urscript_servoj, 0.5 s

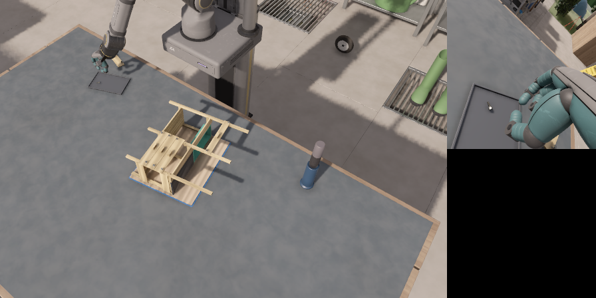R joints 11 37 -12 120 -77 28 146, 395 -236 60, 9 0 -100, -5 -100 0, 5, tips 15 27 91, 15 52 92, 5 36 62. Torso joints 565. Base. Camera 1042 854 1138, -48 -35 -81, -60 80 1
servoj([0.1964, 0.6421, -0.2066, 2.1011, -1.3401, 0.4814, 2.5457])
rq_move(241)
set_thumb([0.015, 0.027, 0.091])
set_index([0.015, 0.052, 0.092])
set_middle([0.005, 0.036, 0.062])
set_torso([0.565])
set_base([0.000, 0.000, 0.0000])

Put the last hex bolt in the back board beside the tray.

servoj([0.1990, 0.7910, -0.2034, 2.0209, -1.4386, 0.4566, 2.6838])
rq_move(240)
set_middle([0.005, 0.037, 0.062])
set_torso([0.566])
